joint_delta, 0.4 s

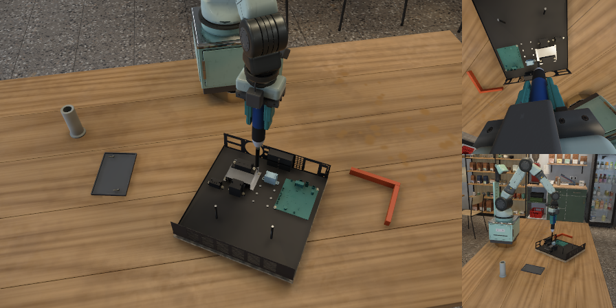R joints 11 26 16 116 -11 40 44, 417 -16 243, -1 0 -100, -53 -85 0, 32. Camera 1050 -164 892, -64 8 -76, 15 99 -2

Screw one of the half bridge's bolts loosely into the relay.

R502503497510497487498469
